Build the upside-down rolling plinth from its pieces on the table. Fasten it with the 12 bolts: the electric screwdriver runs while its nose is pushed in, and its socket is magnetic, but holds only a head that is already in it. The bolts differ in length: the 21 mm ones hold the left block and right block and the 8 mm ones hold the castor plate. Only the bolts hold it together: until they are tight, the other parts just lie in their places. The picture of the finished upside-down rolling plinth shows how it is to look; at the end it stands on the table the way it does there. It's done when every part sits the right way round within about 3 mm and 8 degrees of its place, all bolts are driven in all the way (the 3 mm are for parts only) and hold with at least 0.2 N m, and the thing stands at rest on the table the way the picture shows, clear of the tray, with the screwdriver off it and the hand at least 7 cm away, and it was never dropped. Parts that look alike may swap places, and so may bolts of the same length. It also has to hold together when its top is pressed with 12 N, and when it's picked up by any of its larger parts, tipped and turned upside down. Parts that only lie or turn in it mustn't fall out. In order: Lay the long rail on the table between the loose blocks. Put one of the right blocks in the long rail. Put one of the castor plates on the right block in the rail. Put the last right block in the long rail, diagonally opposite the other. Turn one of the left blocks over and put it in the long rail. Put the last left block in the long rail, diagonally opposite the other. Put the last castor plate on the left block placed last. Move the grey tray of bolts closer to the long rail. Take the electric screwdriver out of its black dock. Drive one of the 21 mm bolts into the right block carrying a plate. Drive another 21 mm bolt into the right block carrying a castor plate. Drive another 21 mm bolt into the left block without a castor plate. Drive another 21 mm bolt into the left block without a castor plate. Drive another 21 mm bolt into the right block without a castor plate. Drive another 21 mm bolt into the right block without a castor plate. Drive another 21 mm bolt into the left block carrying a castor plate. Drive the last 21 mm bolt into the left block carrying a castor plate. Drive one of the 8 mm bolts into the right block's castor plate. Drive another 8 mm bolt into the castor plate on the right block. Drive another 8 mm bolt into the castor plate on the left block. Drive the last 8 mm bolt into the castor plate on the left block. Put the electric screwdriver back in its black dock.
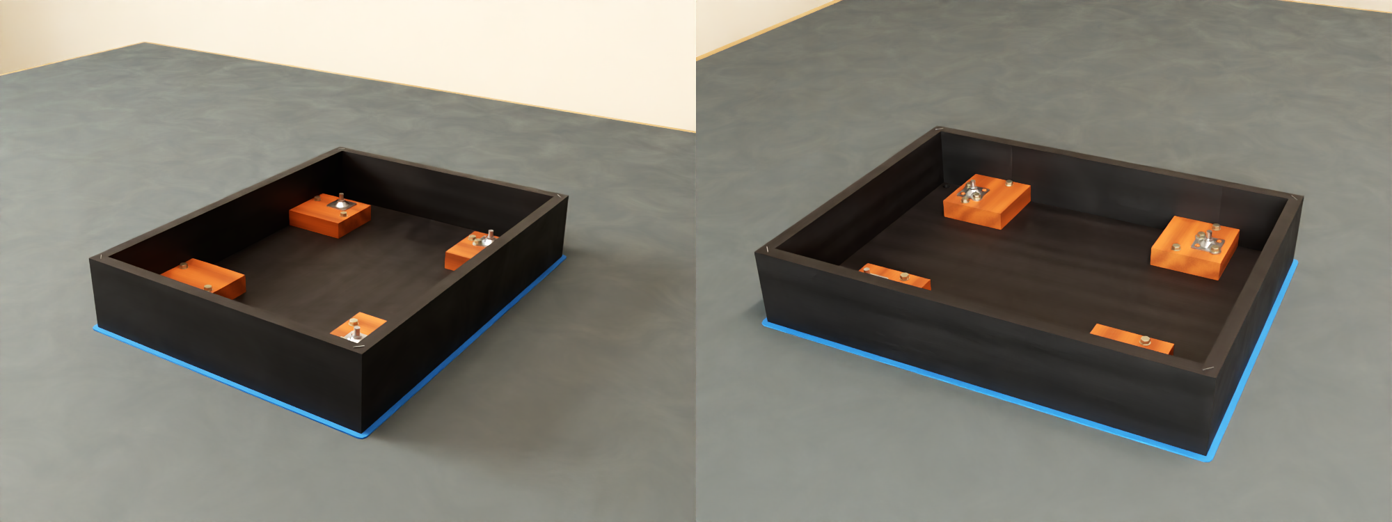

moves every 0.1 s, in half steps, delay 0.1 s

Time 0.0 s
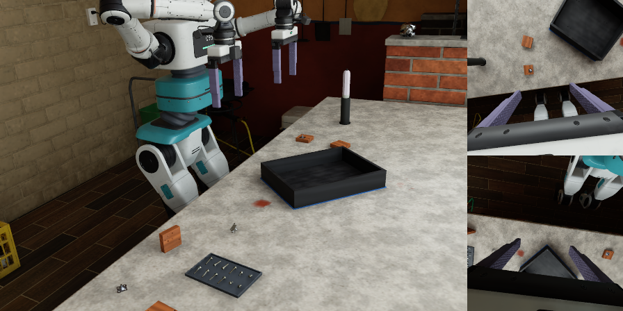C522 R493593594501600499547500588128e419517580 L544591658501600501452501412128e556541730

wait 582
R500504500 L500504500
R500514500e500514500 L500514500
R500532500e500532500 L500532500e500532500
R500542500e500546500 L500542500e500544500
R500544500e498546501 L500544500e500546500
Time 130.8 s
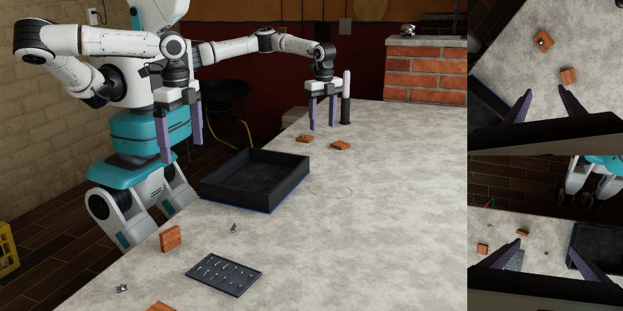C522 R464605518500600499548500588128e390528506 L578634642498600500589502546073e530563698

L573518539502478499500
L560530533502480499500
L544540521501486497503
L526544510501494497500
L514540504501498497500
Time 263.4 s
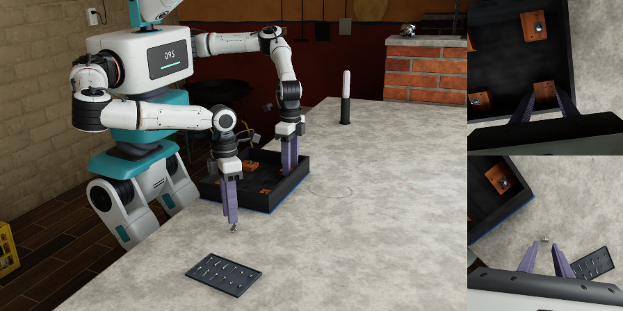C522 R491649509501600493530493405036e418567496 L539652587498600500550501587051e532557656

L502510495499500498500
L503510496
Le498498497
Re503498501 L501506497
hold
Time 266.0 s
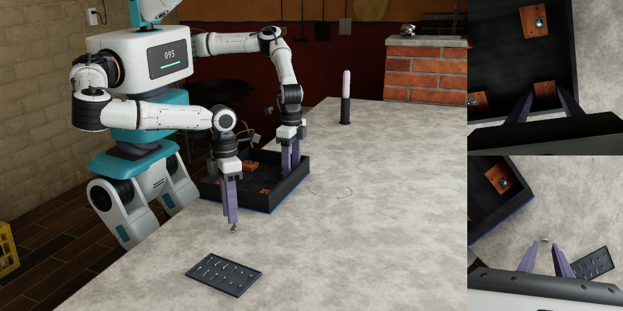C522 R491649509501600493530493405036e418567496 L539654587498600500550501587062e531557654

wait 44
R501502502
R501504502
R501510502
R499518503
R499524503
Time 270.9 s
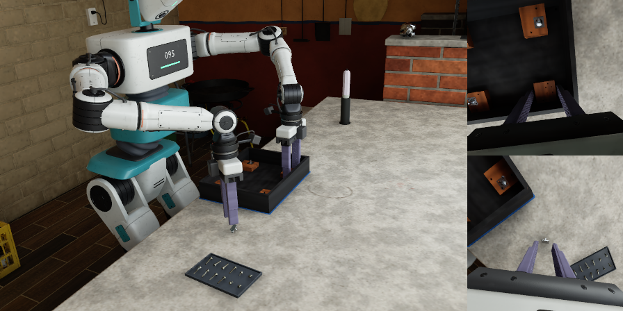C522 R491651510501600494530493405036e419568496 L539654587498600500550501587062e531557654

R500522500
R502516499
R502510499
R502506499
hold
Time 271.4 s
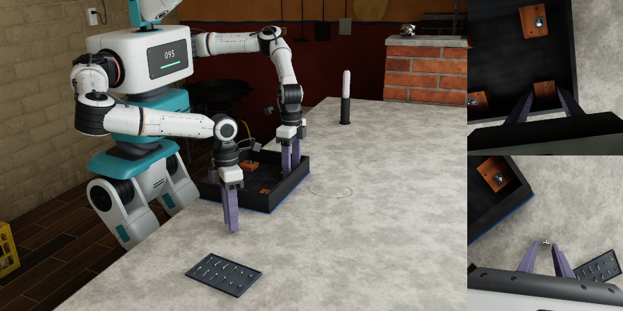C522 R491655510501600493530493405036e419569497 L539654587498600500550501587062e531557654

hold
R500498500500500500481
hold
R500500500
hold
hold
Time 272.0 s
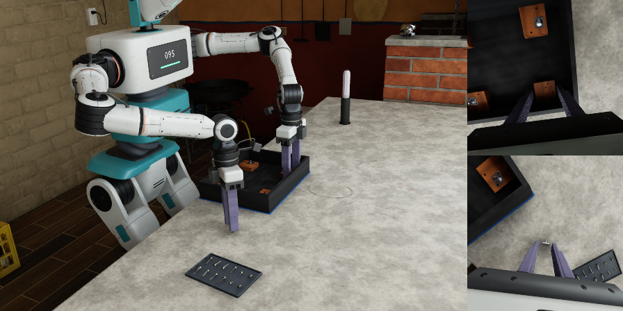C522 R491655510501600493530493405021e419569497 L539654587498600500550501587062e531557654

hold
hold
R500500500500500500494
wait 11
R500496500 L500496500
R502488499 L500488500
R502472499 L500472500
R500454500 L500456500
R501442506503498501500 L497444499497504502497
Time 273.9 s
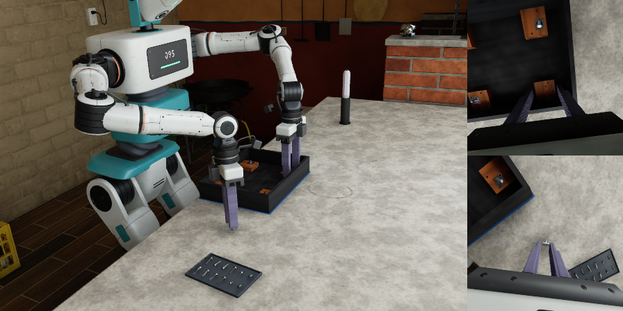C522 R491651510502600493530493405021e419567496 L539650587498600500550501587062e531554656

R502434520510494501500 L495432498491508505500
R505434534518492499500 L489428497485514506490
R509440548528486496500 L478434494478524510495
R513452564538482495500 L467446494470530512495
R520466576549478493500 L460458495462536514500
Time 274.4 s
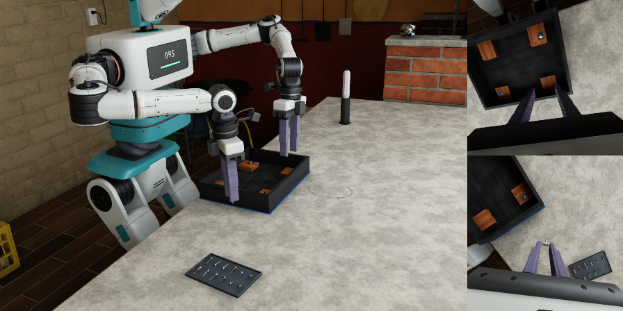C522 R493634519504599511539508408021e417563496 L536632586492599486562516577052e533548670

R523474586554476490500 L457462497457540513487
R527476588554476486500 L457464497455540509500
R527476588555476483500 L455462498452538509492
R525476589555478480500 L457462497450538505500
R524474587554480478500 L459462496448536502493
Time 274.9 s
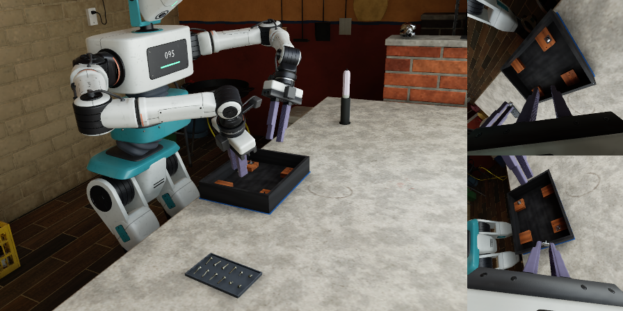C522 R499626543506581559561544434021e421573498 L524621585472584453581547536031e532558693

R523470586554482478500e517546513 L457460497450532501500
R522466584553484477500 L458462499453528499495
R520462580552486475500 L464466497458522499500
R518464573549490477500 L474474499467516498500
R517472562541492479500 L482484501478510498500
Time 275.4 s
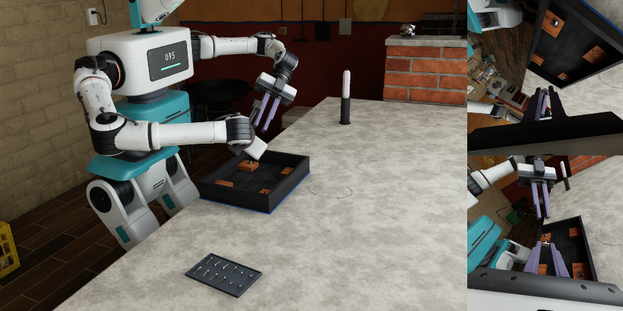C522 R506617566508540591580552471021e426587503 L513611584458558431585551491019e528569706

R514480545531496485500 L491490500488506500500
R508486530520498491500
R503492517510498494500 L500500500498500501503
R501498506505500497500 L500500500
R501500502
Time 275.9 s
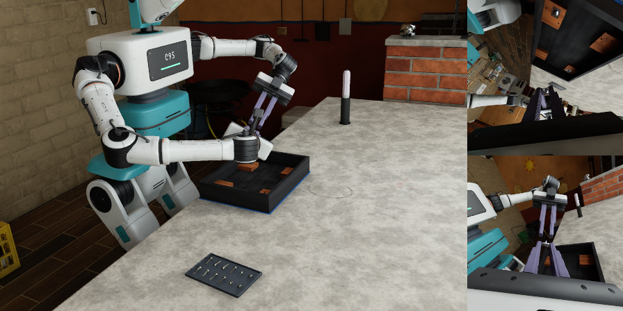C522 R508612576507518598586548485021e428594507 L512609585455553428585550484020e527571707

R500500500500500500500 L500500500500500500496
hold
hold
hold
hold
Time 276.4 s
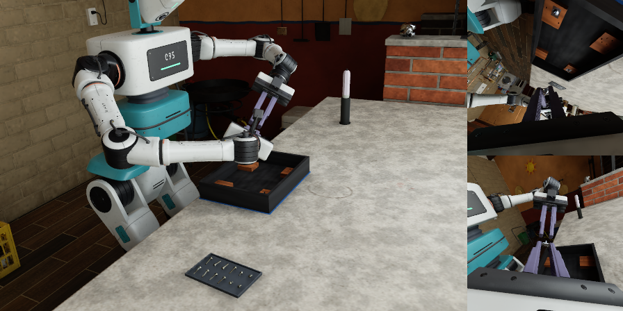C522 R508612576508518598586548485021e428594507 L512609585455553428585550484018e527571707

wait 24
L498502497
L497502490500502500500
L495504482
L494506478
L494508481e506494483
L495510487
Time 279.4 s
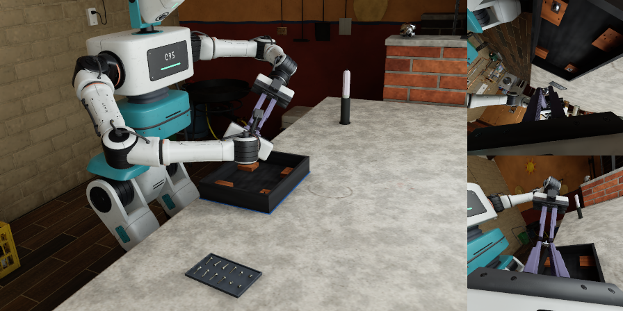C522 R508612576508518598586548485021e428593507 L510611581455553428585550483018e528571703

L497508490
L497506495
R500500500 L498500497
hold
hold
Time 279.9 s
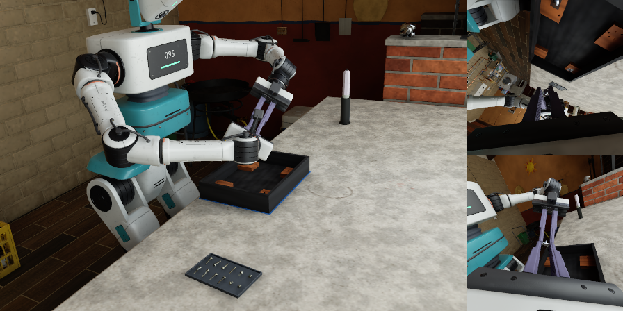C522 R508612576508518598586548485021e428593508 L510612579455553428585550483018e529571701

L500500500502500499482
hold
L500500500
hold
hold
